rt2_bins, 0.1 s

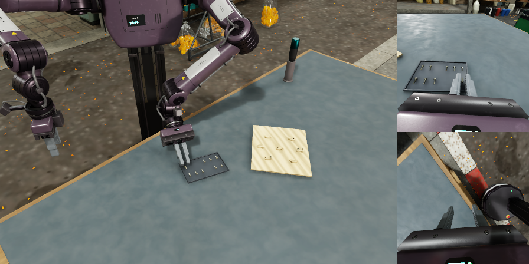R 504 -332 155, 0 0 -100, -100 0 0, 44. L 529 48 27, 86 8 -50, 9 -100 -1, 10. Base. Camera 1271 -79 772, -75 18 -64, 24 97 -1

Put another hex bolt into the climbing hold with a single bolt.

0 128 128 128 128 128 128 153 128 128 127 128 127 128 232 128 128 128
